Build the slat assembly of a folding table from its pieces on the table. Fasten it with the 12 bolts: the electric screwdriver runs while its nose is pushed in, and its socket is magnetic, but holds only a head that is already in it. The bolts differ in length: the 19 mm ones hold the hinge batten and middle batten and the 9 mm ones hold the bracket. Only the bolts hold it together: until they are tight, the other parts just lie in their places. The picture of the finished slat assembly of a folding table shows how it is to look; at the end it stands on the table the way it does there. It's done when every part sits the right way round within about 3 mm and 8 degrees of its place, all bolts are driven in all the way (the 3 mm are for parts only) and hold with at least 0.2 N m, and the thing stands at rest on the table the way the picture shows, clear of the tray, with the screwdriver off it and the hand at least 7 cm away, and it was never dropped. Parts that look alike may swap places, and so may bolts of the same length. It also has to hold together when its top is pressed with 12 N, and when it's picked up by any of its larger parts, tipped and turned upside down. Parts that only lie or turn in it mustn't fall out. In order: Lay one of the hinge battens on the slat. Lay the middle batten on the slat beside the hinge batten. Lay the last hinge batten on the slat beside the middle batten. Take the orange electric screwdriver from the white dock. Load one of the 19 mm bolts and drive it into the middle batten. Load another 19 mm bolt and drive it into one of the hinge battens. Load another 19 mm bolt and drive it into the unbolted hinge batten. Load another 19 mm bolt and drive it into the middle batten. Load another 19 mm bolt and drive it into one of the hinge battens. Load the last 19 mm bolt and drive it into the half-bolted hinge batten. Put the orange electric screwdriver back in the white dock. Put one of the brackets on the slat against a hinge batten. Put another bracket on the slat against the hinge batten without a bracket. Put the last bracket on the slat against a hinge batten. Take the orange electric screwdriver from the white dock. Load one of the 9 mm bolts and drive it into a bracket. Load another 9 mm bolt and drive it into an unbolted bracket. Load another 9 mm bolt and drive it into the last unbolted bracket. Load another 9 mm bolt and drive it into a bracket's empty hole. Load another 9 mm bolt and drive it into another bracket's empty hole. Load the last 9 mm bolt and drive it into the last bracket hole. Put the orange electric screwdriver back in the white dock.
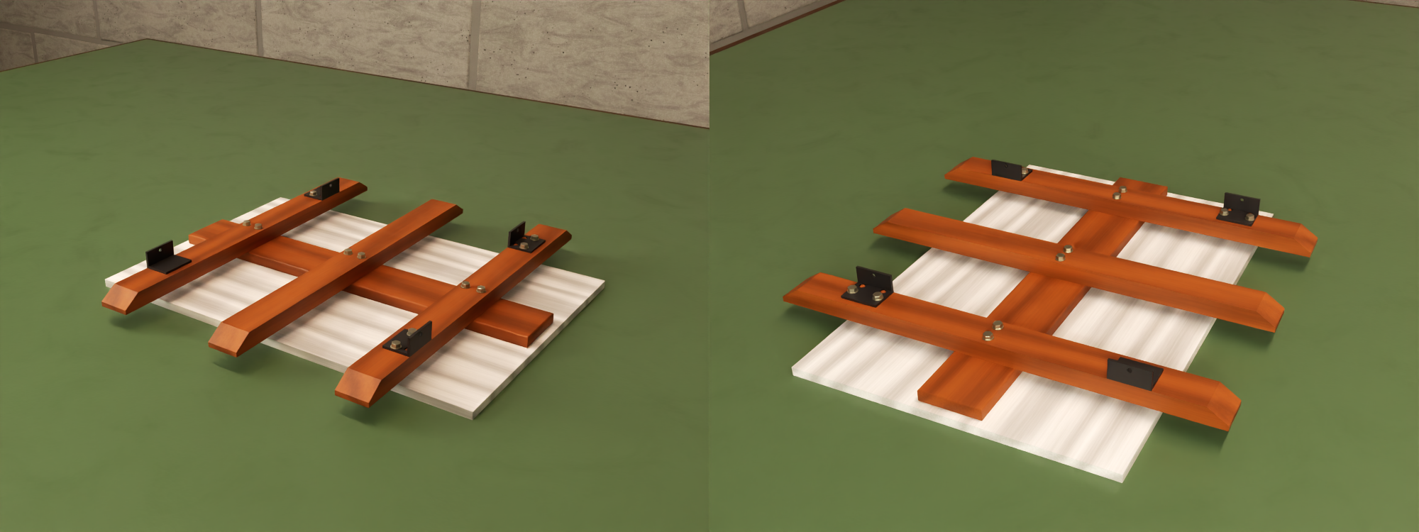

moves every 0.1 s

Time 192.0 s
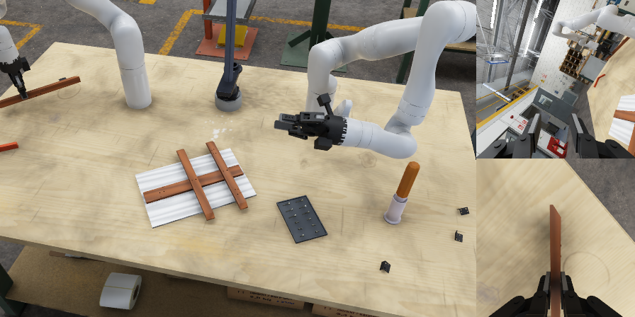C545 R305740571497600499446499584012e348597555 L528677459402479500481586547040e617618471

hold
hold
hold
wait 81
R501499499
R504495497501503498500 L498498500497500499500
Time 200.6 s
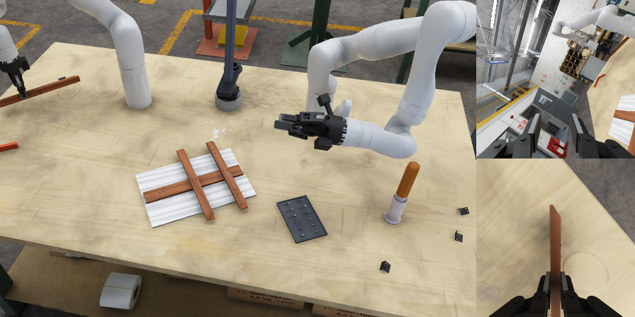C545 R305739571498600499447500585012e349597555 L528677459402479500481586547040e617618471

R510489494501506497500 L495496501492499497500
R518482488501510494500 L492492501486498495500
R526479483501514492500 L489490501481497493500
R532479478502517490500 L487489501476497491500
R538481476502518489500 L484491501474497491500
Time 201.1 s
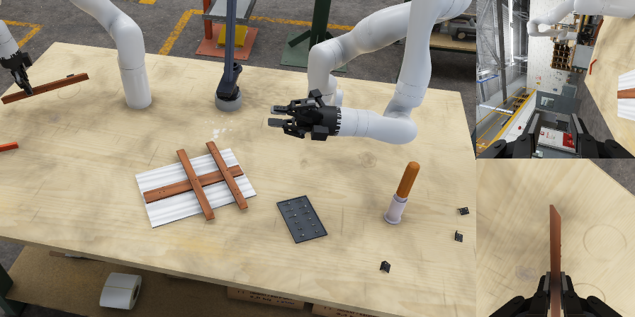C545 R315730564508600500466503594012e357593548 L523673460401489501489597520040e611607479

R541485474503518489500 L482494501474498491500
R541488473504518489500 L480497501474498490500
R542491473505518489500 L479498501473499490500
R542491473505517489500 L478500501474501490500
R543492473505517489500 L478501502474502490500
